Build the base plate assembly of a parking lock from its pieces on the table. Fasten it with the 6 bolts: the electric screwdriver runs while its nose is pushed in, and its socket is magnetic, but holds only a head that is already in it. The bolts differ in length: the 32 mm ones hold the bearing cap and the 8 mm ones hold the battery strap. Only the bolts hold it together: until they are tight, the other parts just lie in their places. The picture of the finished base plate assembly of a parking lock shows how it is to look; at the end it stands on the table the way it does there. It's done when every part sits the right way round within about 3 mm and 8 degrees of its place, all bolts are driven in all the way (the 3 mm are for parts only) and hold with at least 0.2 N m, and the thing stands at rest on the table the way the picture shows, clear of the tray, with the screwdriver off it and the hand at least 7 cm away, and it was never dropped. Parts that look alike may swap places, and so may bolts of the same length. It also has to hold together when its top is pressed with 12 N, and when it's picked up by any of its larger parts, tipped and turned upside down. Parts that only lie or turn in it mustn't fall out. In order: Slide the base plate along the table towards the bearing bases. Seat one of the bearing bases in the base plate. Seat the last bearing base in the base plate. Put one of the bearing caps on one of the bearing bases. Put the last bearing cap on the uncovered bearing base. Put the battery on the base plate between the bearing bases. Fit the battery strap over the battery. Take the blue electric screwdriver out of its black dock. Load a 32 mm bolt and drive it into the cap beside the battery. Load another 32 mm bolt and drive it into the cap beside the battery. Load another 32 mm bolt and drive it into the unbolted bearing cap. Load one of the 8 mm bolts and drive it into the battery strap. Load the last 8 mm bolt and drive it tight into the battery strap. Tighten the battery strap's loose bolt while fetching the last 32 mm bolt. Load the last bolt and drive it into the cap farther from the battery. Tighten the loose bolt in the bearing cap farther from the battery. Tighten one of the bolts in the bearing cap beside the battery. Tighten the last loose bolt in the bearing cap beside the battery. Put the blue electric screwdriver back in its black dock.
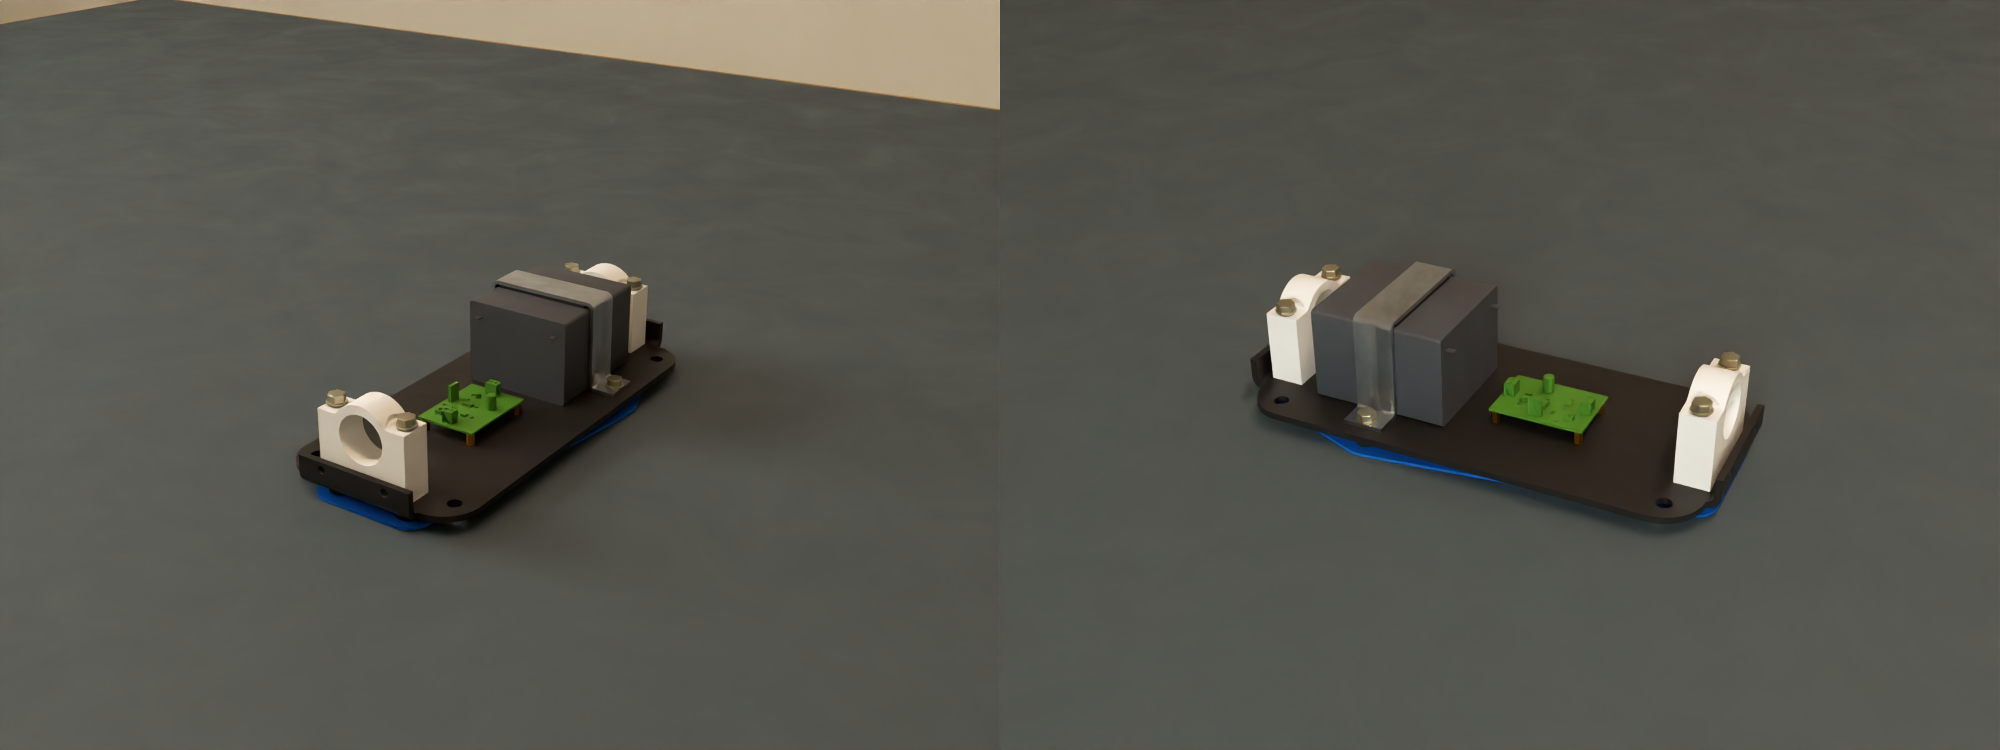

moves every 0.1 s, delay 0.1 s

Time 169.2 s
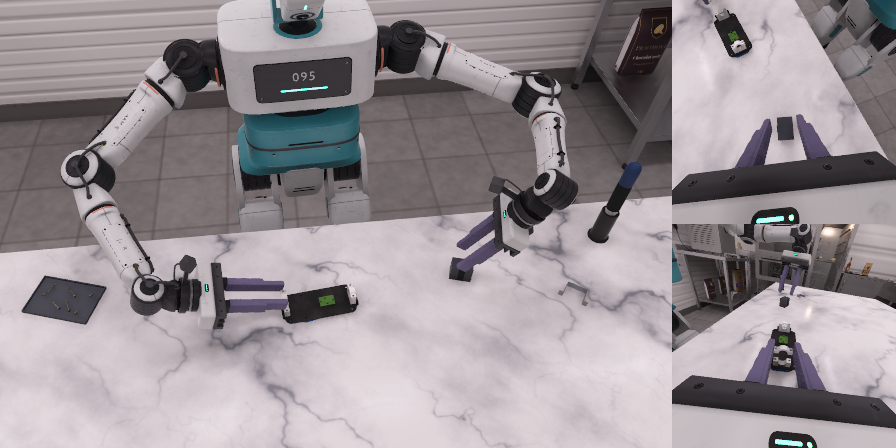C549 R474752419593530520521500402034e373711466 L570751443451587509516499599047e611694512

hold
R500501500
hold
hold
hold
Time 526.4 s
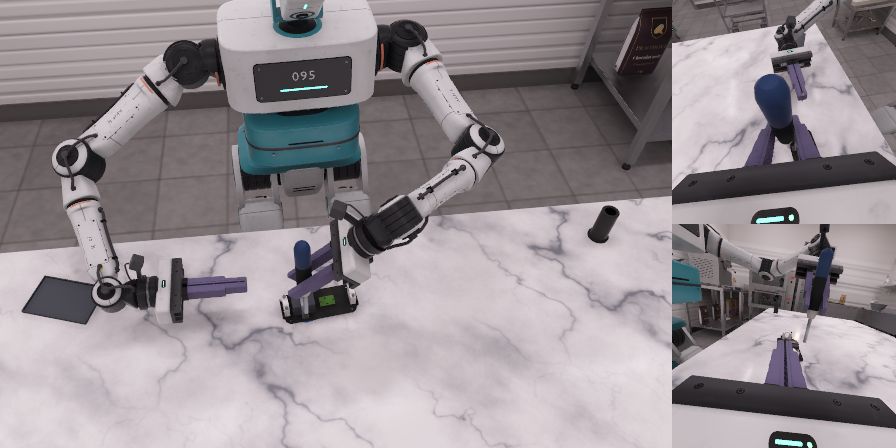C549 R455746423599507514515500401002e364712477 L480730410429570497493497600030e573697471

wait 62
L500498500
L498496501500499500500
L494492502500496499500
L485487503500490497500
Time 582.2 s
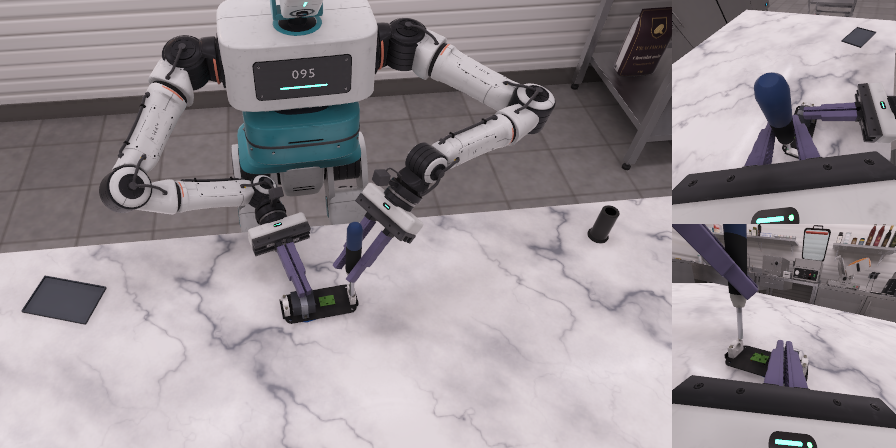C549 R485752421540521411409500459004e397706451 L505732419443569455438499578030e603690495

hold
hold
hold
hold
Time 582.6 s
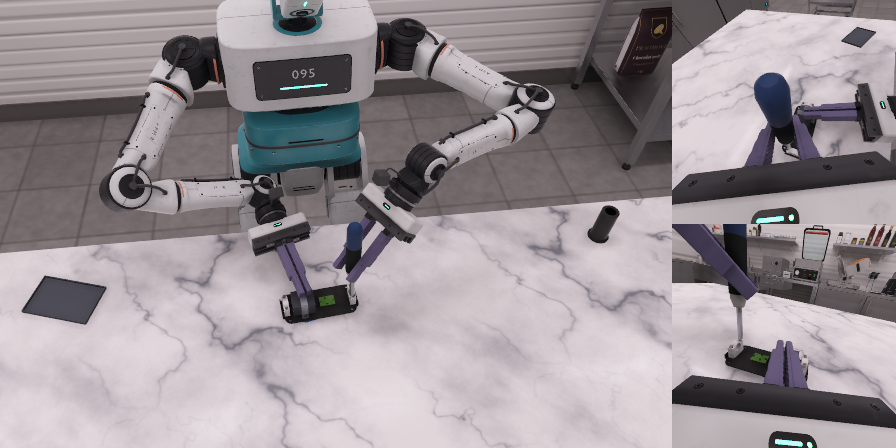C549 R485752421540521411409500459004e397706451 L505732419443569455438499578030e603690495

hold
L502505498
L502498499
L502493499
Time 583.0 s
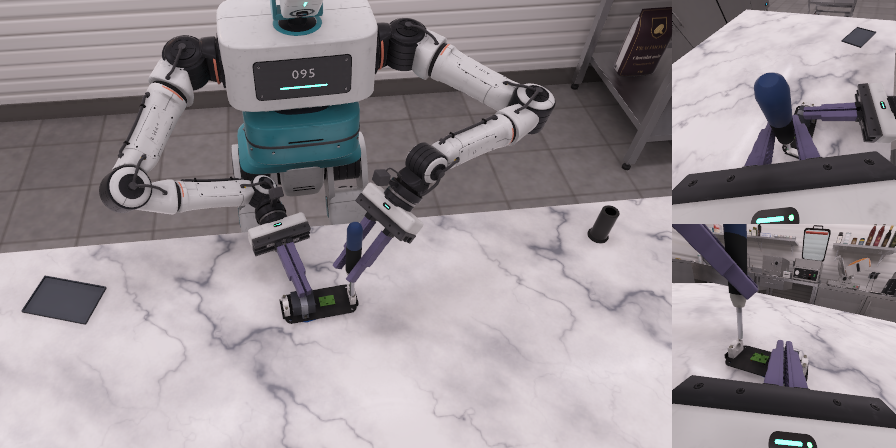C549 R485752421540521411409500459004e397706451 L505731419443569455438499578030e603689495

L502495499
hold
hold
hold
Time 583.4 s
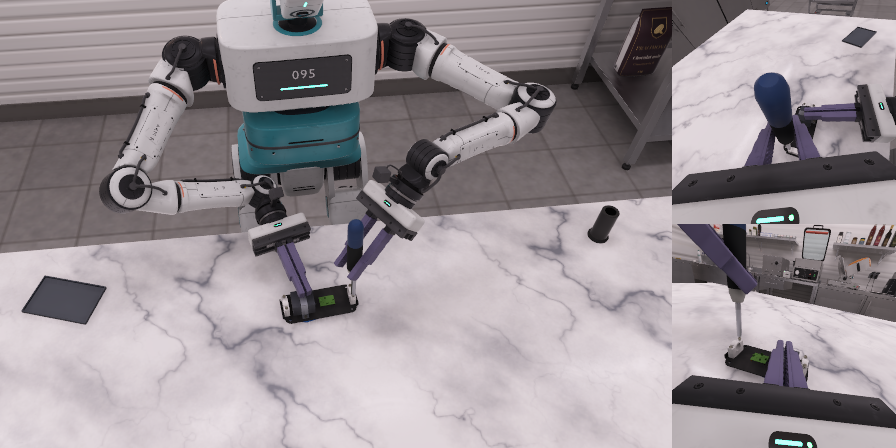C549 R485752421540521411409500459004e397706451 L505730419443569455437500578030e603689495

hold
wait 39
L500500500
L500501500
L500503500
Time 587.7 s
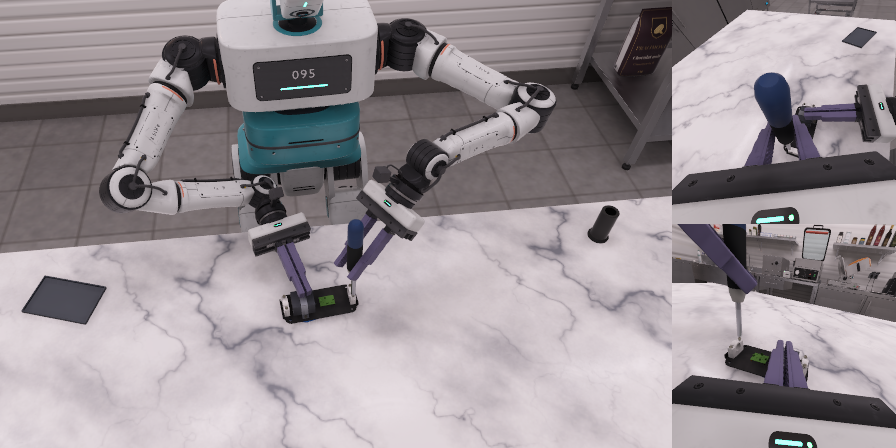C549 R485752421540521411409500459004e397706451 L505730419443569455437500578030e603689495

L500503500
L500503500
L500503500
L500505500
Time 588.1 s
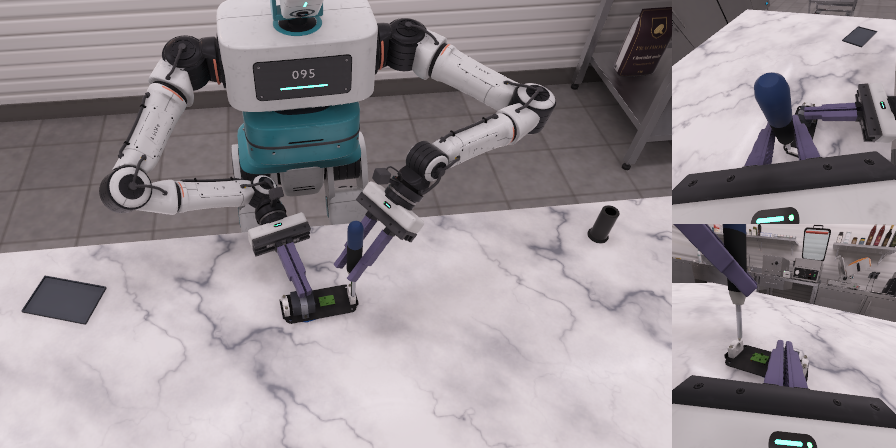C549 R485752421540521411409500459004e397706451 L505731419443569455437500578030e603689495

L499507500
L499507500
L500507500
hold
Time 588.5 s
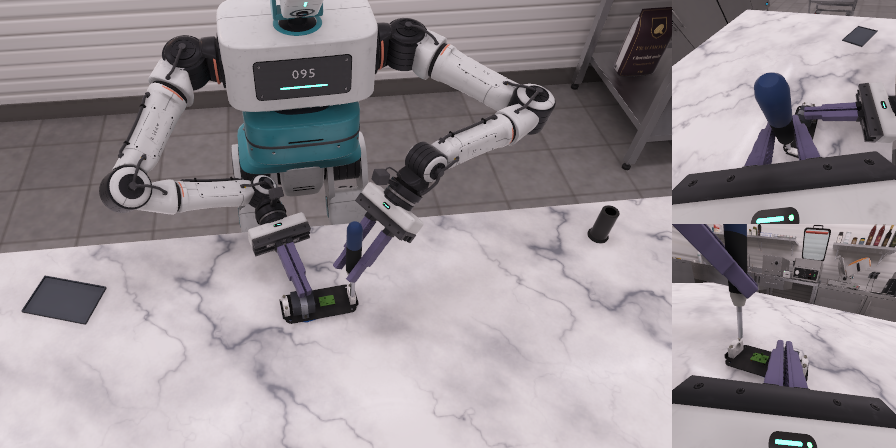C549 R485752421540521411409500459004e397706451 L505732419443569455438500578030e603690495

hold
hold
L500506499
L500505499
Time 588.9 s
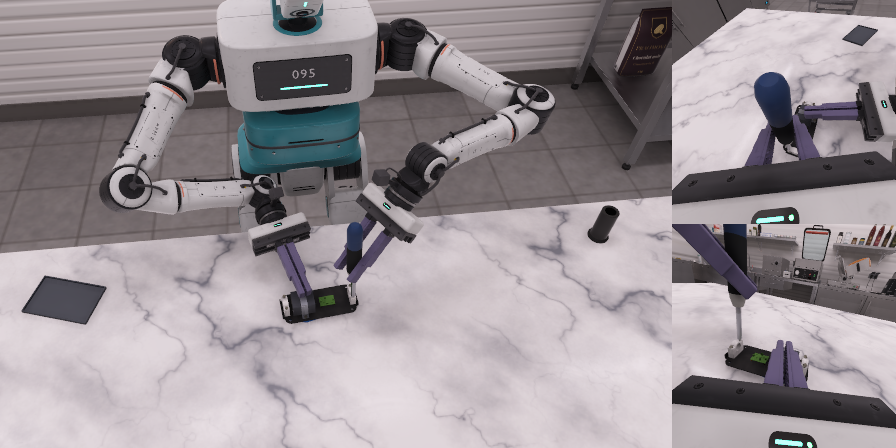C549 R485752421540521411409500459004e397706451 L505732419444569455438500578030e603690495

hold
hold
hold
hold
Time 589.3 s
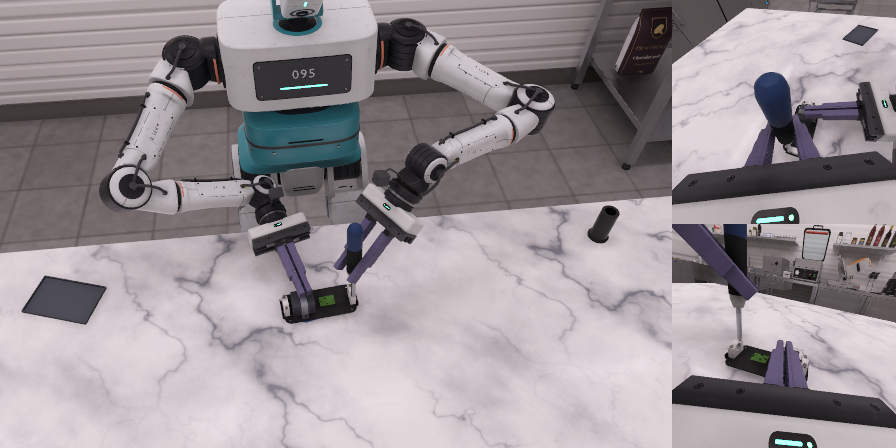C549 R485752421540521411409500459004e397706451 L505733419443569455437500578030e603690495

hold
hold
hold
L500505499
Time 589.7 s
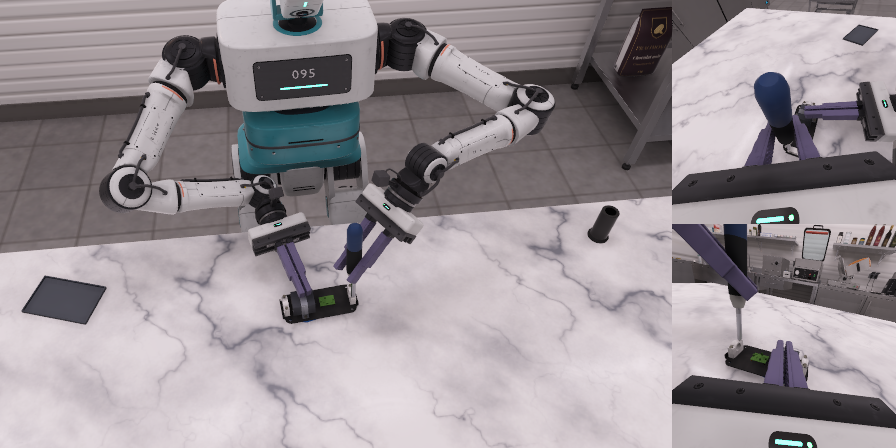C549 R485752421540521411409500459004e397706451 L505733419444569455437500578030e603690495

hold
L500505500
L500505500
hold
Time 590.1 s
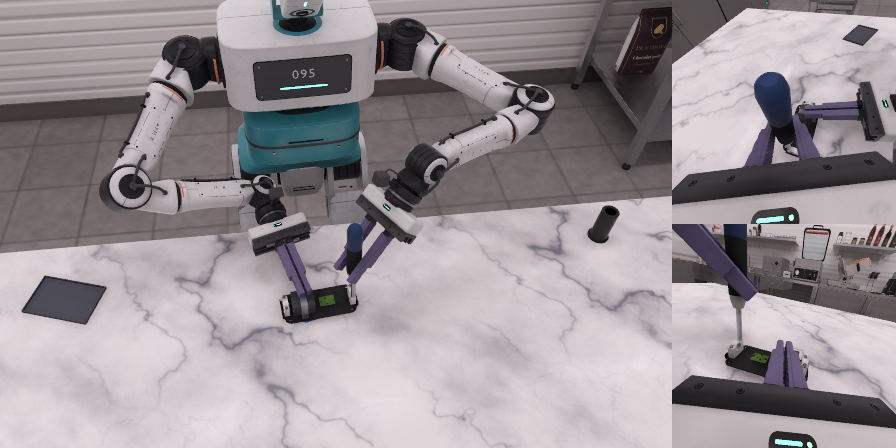C549 R485752421540521411409500459004e397706451 L505733419443569455437500578030e603690495

L501505499
hold
hold
L500505499
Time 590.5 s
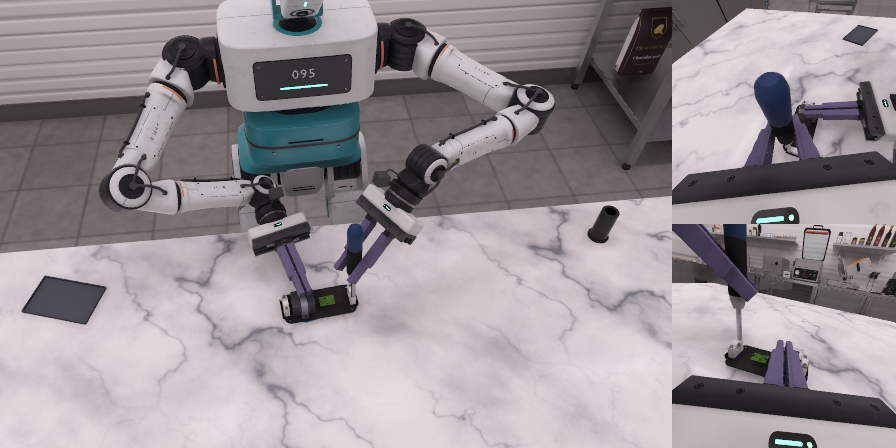C549 R485752421540521411409500459004e397706451 L505733419443569455437500578030e603690495

hold
L500505499
hold
L500505500
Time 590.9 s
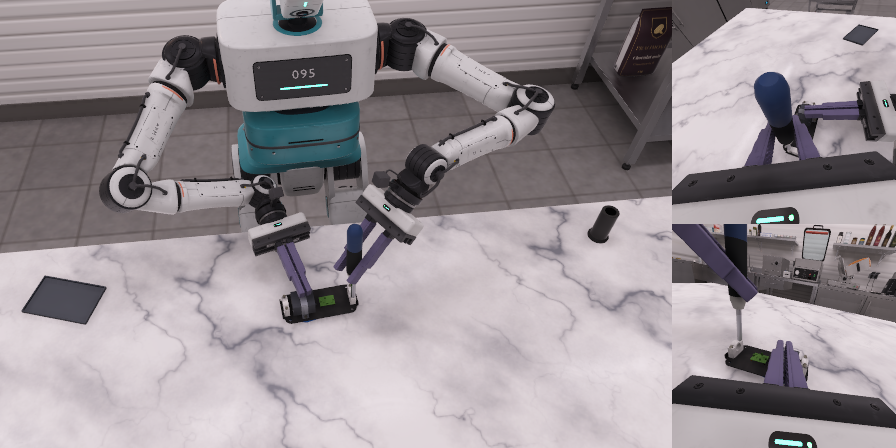C549 R485752421540521411409500459004e397706451 L505733419443569455438499578030e602690495

hold
hold
L500506499
hold
